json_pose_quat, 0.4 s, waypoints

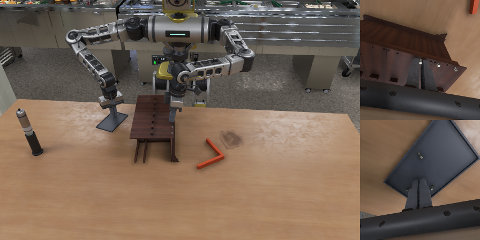R 298 -315 15, 0 0 -100, 60 -80 0, 2. L 505 11 175, 3 -20 -98, 99 15 0, 6. Base. Camera 1437 143 888, -79 -8 -61, -9 100 -1
{"right": {"position": [0.298, -0.315, 0.015], "rotation": [0.001, 0.948, 0.319, -0.001], "gripper": 0.002}, "left": {"position": [0.505, 0.011, 0.175], "rotation": [0.075, 0.649, 0.754, -0.065], "gripper": 0.006}, "base": [0.000, 0.000, 0.000]}

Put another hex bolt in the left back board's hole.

{"right": {"position": [0.298, -0.316, 0.013], "rotation": [-0.002, 0.946, 0.324, -0.002], "gripper": 0.000}, "left": {"position": [0.505, 0.011, 0.171], "gripper": 0.000}}
